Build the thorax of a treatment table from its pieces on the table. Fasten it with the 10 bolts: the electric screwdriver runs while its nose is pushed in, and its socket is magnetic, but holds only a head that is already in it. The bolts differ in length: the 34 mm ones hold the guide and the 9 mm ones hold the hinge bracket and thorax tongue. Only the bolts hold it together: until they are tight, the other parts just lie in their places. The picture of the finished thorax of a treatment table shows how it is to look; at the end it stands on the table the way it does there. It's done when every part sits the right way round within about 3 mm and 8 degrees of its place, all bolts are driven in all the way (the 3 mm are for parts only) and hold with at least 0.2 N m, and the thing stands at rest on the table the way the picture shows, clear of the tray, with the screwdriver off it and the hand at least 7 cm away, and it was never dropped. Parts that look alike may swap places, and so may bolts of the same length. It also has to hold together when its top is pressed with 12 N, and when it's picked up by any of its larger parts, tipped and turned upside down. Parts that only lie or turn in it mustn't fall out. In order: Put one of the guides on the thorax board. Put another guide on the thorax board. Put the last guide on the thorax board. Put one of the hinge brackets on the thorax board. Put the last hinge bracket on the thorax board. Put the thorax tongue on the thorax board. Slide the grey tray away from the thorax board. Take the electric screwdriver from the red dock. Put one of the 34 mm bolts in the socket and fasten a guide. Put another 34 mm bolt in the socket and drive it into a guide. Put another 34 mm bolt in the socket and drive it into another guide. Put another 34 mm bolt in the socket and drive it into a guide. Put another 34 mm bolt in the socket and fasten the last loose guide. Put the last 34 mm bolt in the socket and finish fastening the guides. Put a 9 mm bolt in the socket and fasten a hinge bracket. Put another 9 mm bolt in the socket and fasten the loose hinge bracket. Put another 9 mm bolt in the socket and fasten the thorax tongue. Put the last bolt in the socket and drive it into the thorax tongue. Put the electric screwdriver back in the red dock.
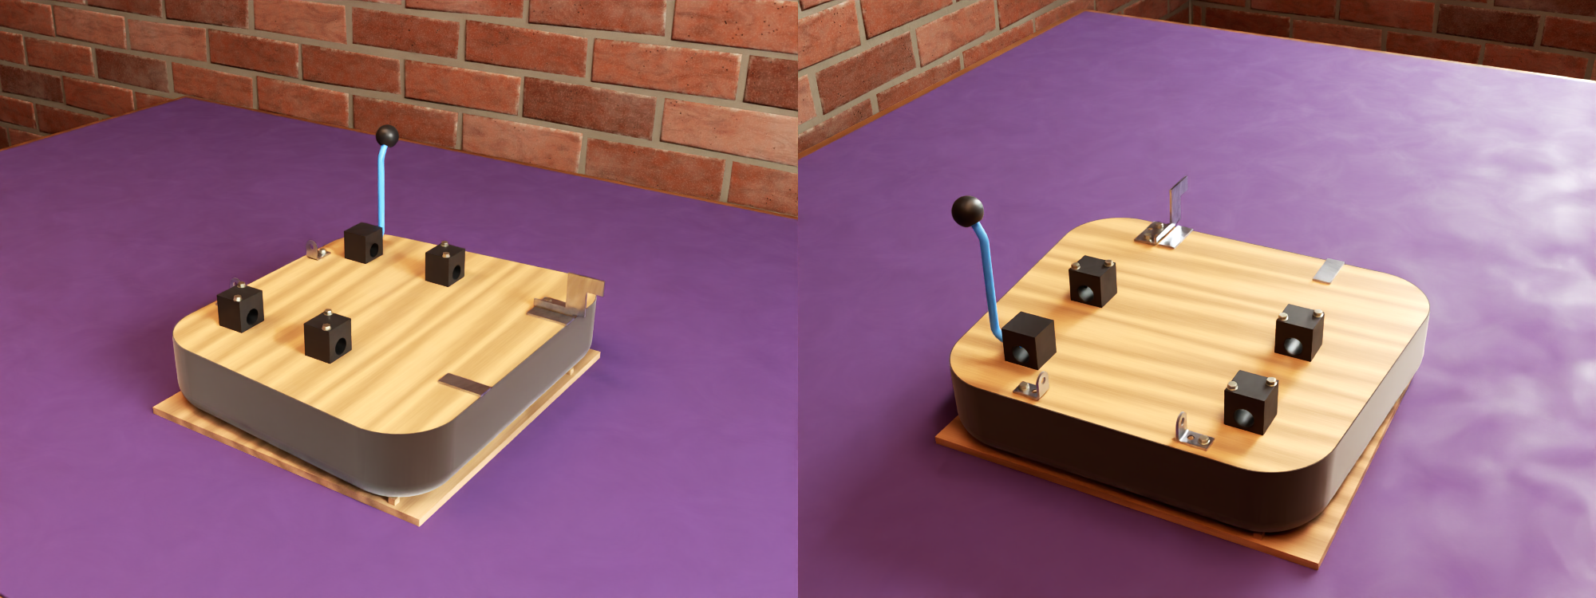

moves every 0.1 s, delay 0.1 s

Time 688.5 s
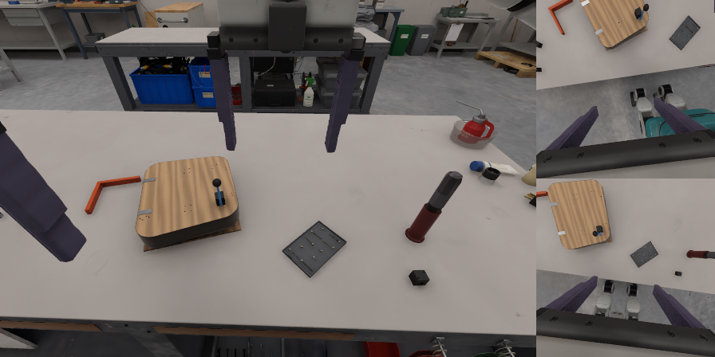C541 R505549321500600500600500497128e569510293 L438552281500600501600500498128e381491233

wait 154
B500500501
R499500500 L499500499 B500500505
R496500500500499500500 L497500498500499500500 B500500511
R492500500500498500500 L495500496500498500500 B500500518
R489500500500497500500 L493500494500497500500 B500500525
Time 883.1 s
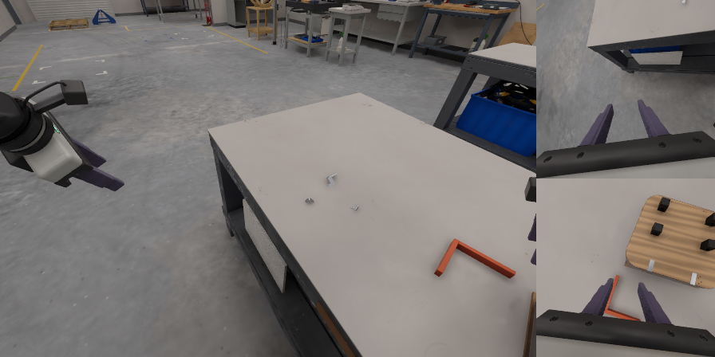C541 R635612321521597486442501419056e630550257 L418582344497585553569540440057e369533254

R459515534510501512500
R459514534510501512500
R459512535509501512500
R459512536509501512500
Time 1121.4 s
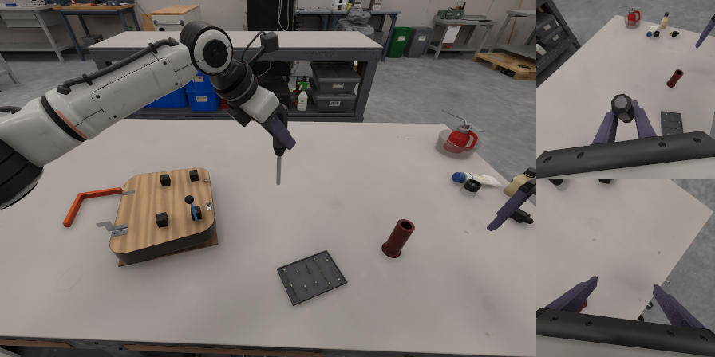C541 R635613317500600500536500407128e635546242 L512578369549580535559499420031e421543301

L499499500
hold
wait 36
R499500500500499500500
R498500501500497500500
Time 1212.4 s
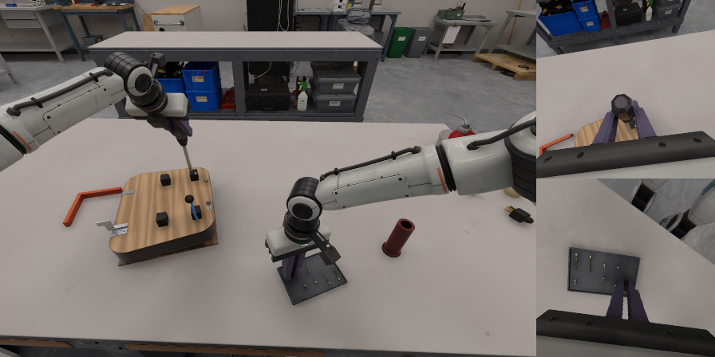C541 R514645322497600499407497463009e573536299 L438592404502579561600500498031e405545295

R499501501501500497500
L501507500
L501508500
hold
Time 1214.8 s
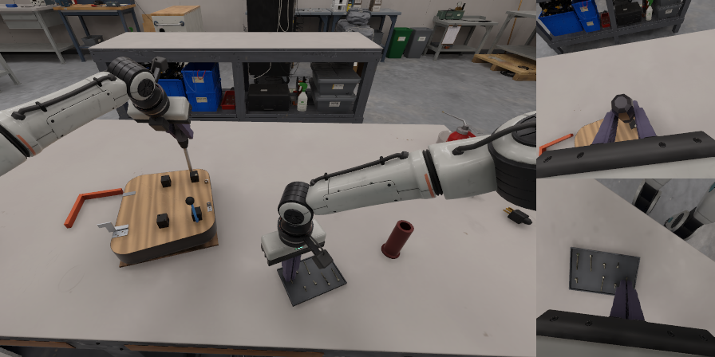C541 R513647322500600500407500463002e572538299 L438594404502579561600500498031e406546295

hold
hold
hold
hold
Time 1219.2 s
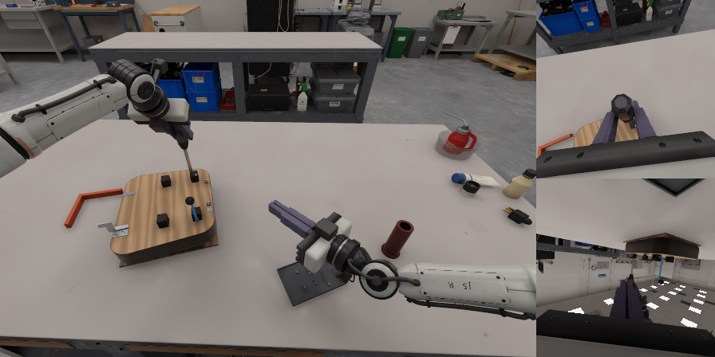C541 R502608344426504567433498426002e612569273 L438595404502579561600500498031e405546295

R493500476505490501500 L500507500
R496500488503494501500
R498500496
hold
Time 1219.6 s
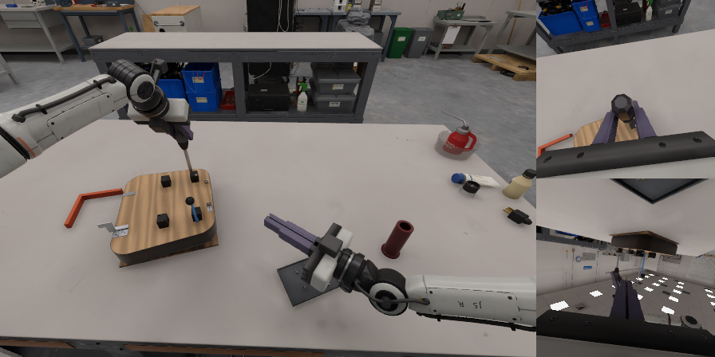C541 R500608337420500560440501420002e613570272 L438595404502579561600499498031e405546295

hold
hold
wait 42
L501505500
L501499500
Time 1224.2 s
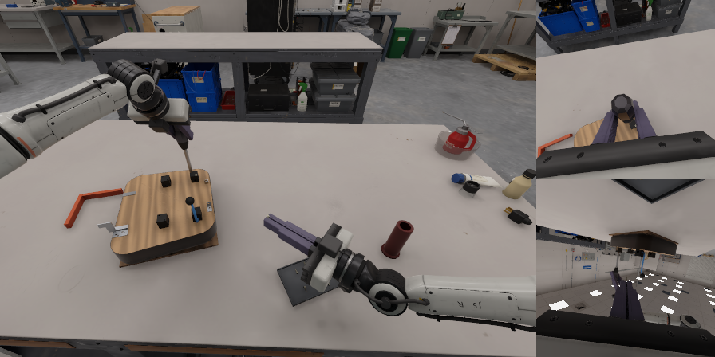C541 R500608337420500560440501420002e613570272 L438595404502579561600499498031e405546295

L501493499
L503489497499501500500
L507483493498503500500
L514482486497507501500
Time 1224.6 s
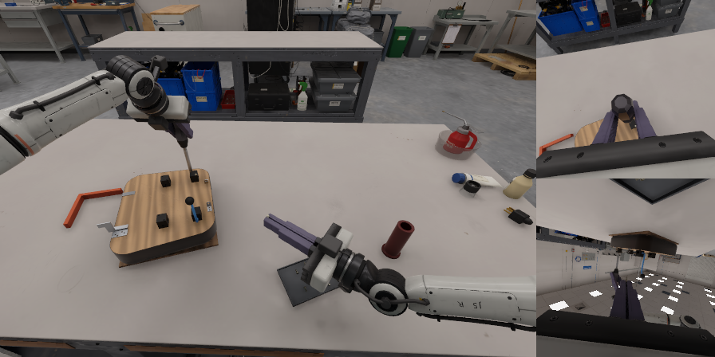C541 R500608336420500560440500420002e613570271 L439591403503580560600500496031e406544295

L520486480497511502500
L524488475496514502500
L528488471495516501500
L529489470495516501500
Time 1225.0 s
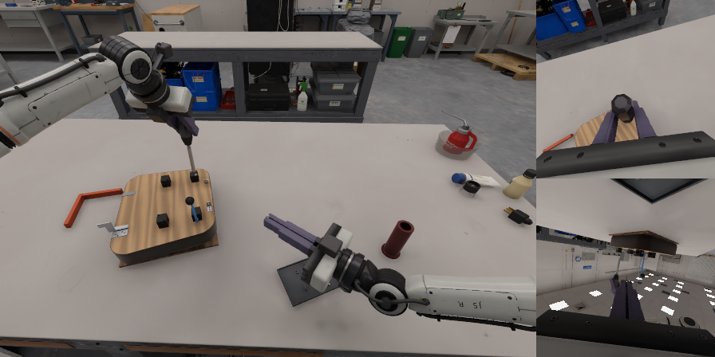C541 R500608336420500560440501420002e613570271 L449586394511583555598502479031e403542293

L529489470496517501500e495493497
L531488470497517501500
L532488471497517500500
L531489472497518500500
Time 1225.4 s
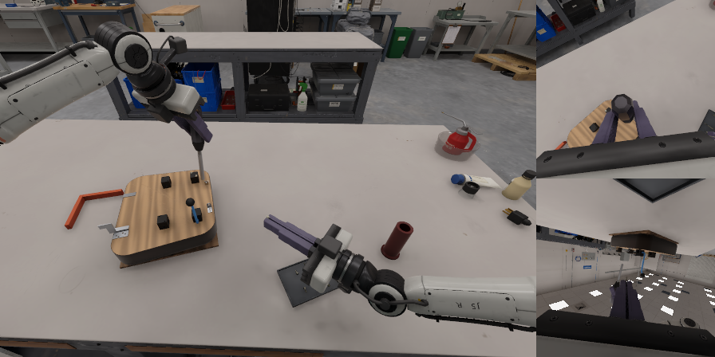C541 R500610336420500560440501420002e613570271 L462582380522586546589501454031e402541293

L530487472498518499500
L530488471499517499500
L529489470499517498500
L530489470500518498500
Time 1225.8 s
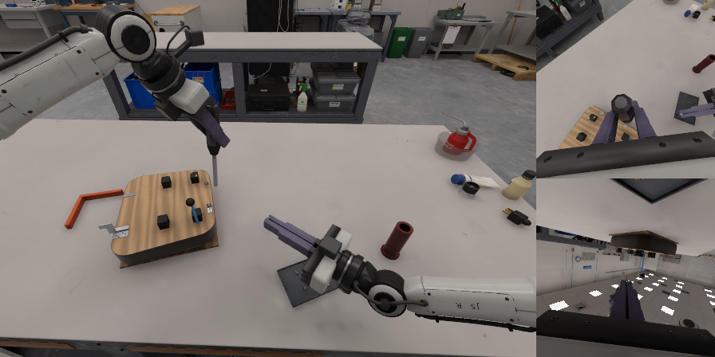C541 R500610336420500560440500420002e613570271 L476577368534587536573499432031e402541293

L530489471500518497500e501498501
L531488470501517497500
L531487469502517497500
L531487470502517496500
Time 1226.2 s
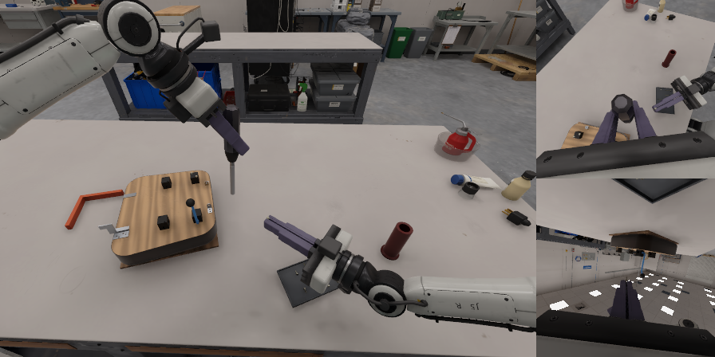C541 R500610336420500560440501420002e613571271 L489573354546585526552498415031e403541294

L530487471502516496500
L526491473502515496500
L521495477502513496500
L514502484501509497500
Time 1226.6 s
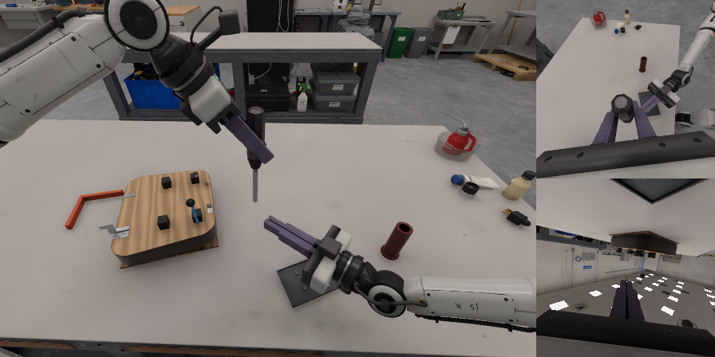C541 R500610336420500560440500420002e612571271 L502568342556581517530499405031e405543295

L508507491501505498500
L503507496
L500504498
hold
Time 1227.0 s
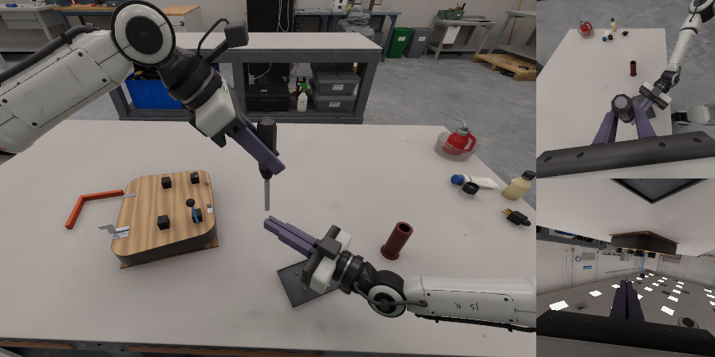C541 R500610336420500560440500420002e613570271 L505571338559579514524499403031e405545294

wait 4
R500500500500500500509
hold
hold
hold
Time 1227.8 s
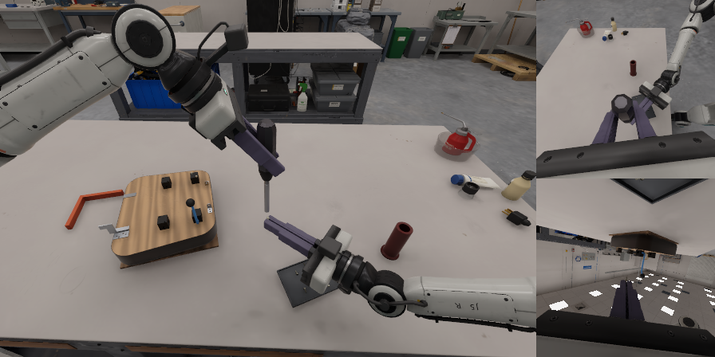C541 R500610337420500560440500420002e613570271 L505571338559580514524499403031e405545294

hold
hold
R500500500500500500509
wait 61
L500500500
L500504499
L501511498
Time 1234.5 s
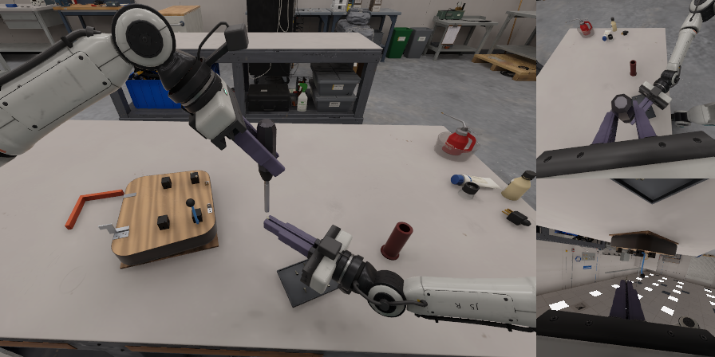C541 R500610337420500560440500420002e612570271 L505571338559580514524499403031e405546294

L501512498
L501509499
R500499499 L500505501
L499503502
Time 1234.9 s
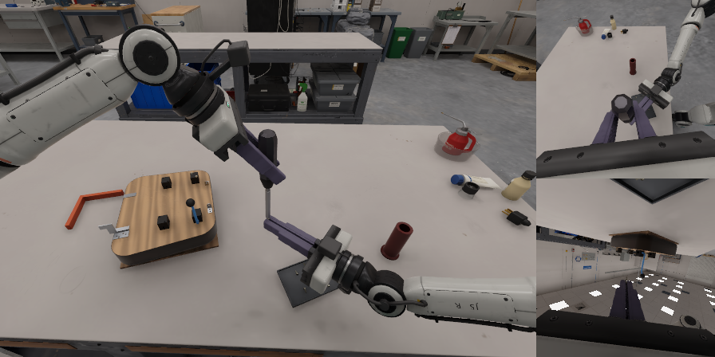C541 R500610337420500560440500420003e613570271 L506576338559579514524499403031e404548294

L498502500
L498502499
L500502498
L501501499
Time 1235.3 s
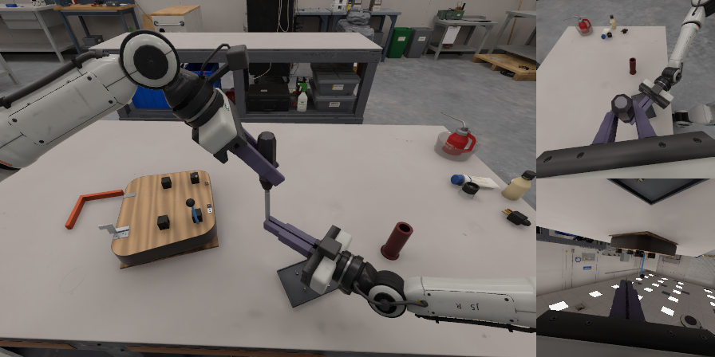C541 R500610336420501560440500420003e613570271 L505577338559579514524499403031e404549293

L502501499
L502500500
hold
L501500501
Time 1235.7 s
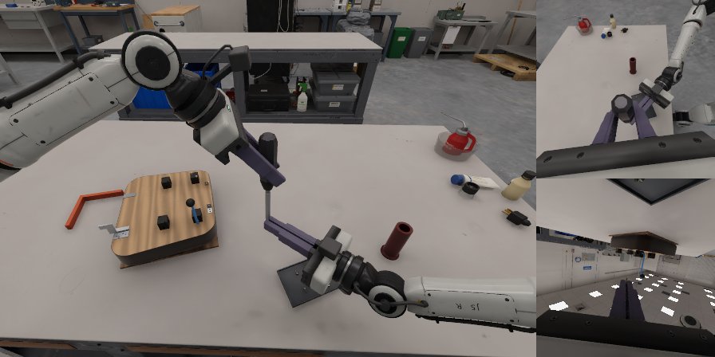C541 R500610336420501560440500420003e613570271 L506577338559580514524499403031e404548294

hold
L500500501
L500500501500496499500
L499501502501488499500
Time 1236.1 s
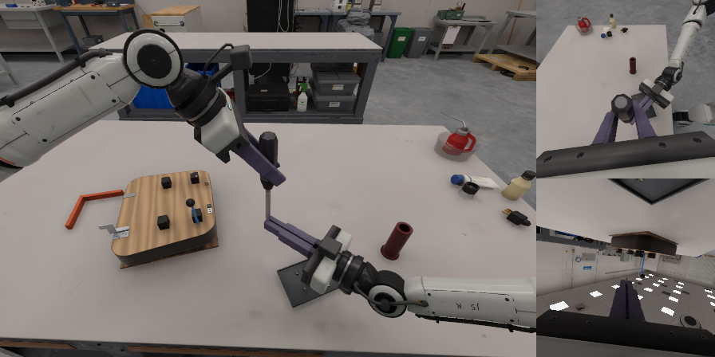C541 R500610336420501560440500420003e613570271 L506577338559580514525499403031e404548294

L499502502501483500500
L499501503500482500500
L499501503500482500500
L499502502500482499500
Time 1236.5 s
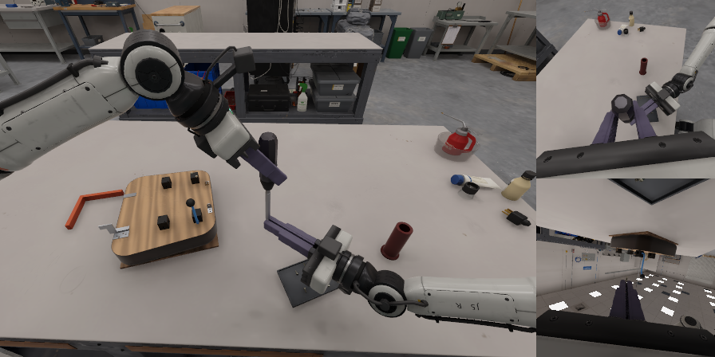C541 R500610336420501560440500420003e613570271 L505577339553580528548499412031e403547294

R500499500 L498501502501482499500
L498500502500482500500
L498500503500482500500e508492505
Re500500500 L498500503500482500500
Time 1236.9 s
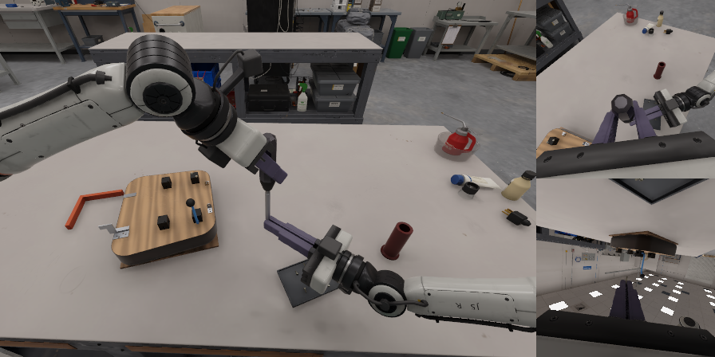C541 R500610336420500560440500420003e613571271 L504577340543580543571500429031e406544295

L498500502500482499500
L498500501500483500500
L498502501500483500500
L498500502500482500500
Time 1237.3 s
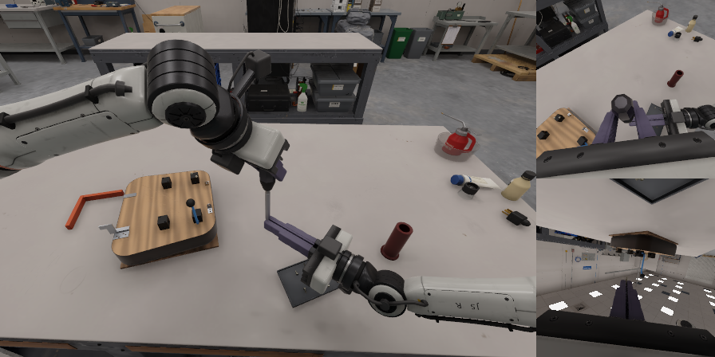C541 R500610336420500560440501420002e613570271 L503577341530579553587500451031e412541298

L498500501500482500500
L498499501500482499500
L498500501500482499500
L498500501500482500500
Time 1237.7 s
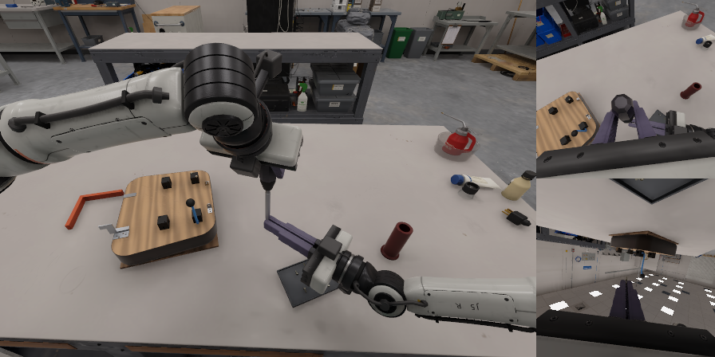C541 R500610336420500560440500420002e613570271 L502577342514579559597499478031e420539301

L498500500500482500500
L498500499500483499500e519495504
Re500500500 L499500499501490499500e509491501
L500500499500501499500e497490499
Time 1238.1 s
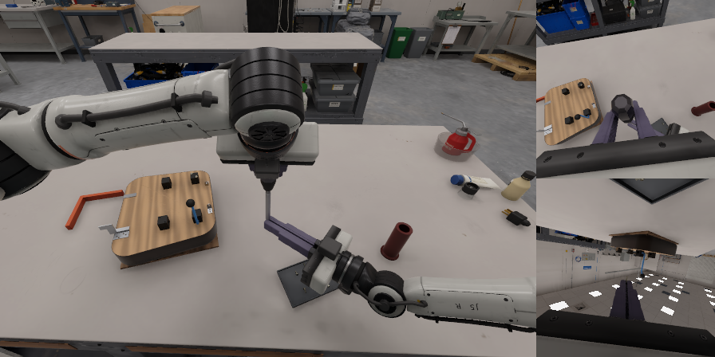C541 R500612336420500560440500420002e612572271 L501579341498579561600500503031e428538302

Re502503499 L501499500500505499500
Le496497499
L501500499500501500500
L501498500
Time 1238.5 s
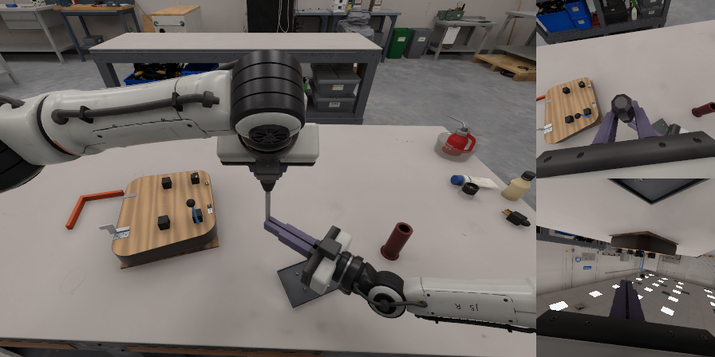C541 R500611336420500560440500420002e612571271 L501578341501579561600500500031e426535302

hold
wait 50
R500500500500500500514
R500500500500500500512
hold
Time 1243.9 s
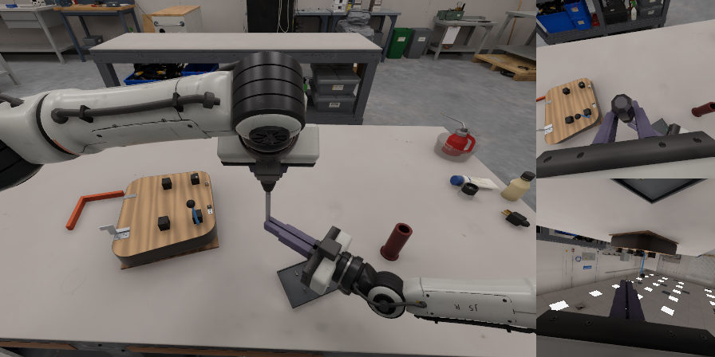C541 R500611336420500560440500420002e612571271 L501578341500579561600500500031e427536302

hold
hold
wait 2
R501500499
R503500499
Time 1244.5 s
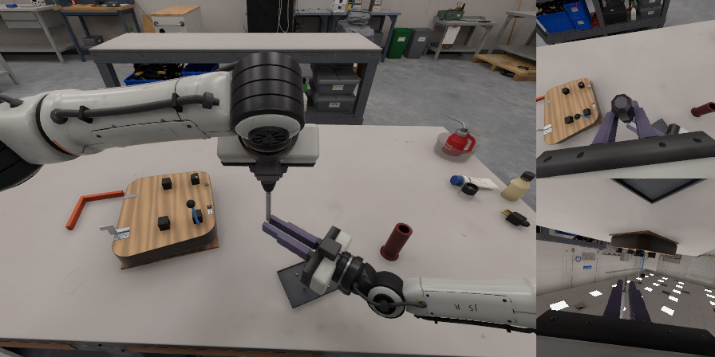C541 R500611336420500560440500420014e612571271 L501578341501579561600499499031e426536302

R508500498499501500500 L498499501
R514499496497502501500 L495499503
R517498503493505505500 L487499508
R518496514487508510500 L478499514
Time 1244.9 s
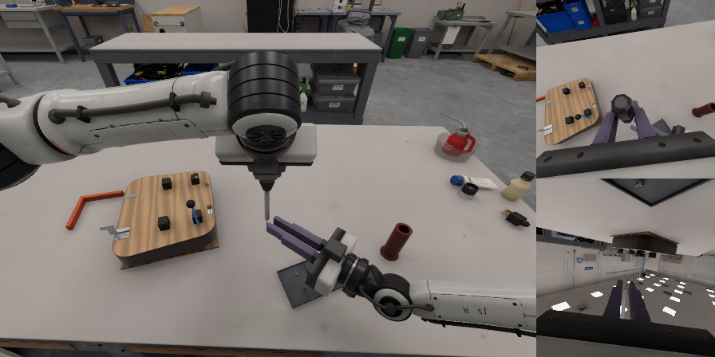C541 R504611336421501562438496421014e616570268 L499578343501579561600499499031e423536301

R519495526482512515500 L469499520
R522495535478516518500 L462500523
R523497539476519521500e496502503 L461501526
R523499540476520524500 L462501527
